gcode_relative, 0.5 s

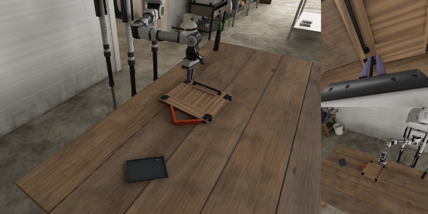R 721 -349 61, 0 0 -100, -13 -99 0, 11. Base. Camera 1186 -1348 672, -44 66 -60, 83 56 0

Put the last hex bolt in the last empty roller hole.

M100 (base) 1.9 -8.2 0.0
